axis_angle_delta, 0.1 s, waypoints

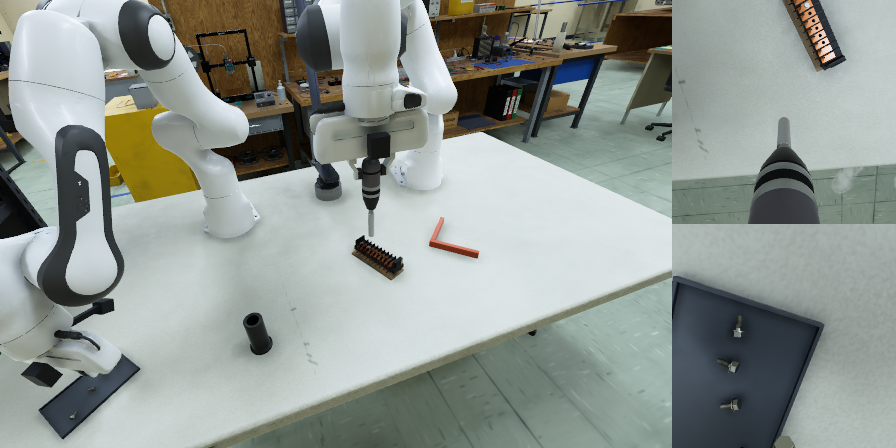R 545 -630 837, 2 12 -99, 50 86 11, 3. L 507 -45 1097, 0 0 -100, 9 100 0, 35. Camera 993 -253 1360, -78 21 -59, 31 95 -7

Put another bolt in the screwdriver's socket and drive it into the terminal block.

right position: -0.3 5.1 1.7; rotation: 0.77 0.21 -0.61 9.0; gripper: 0.0
left position: 0.0 0.0 0.1; rotation: -0.73 0.51 -0.45 0.5; gripper: 0.0
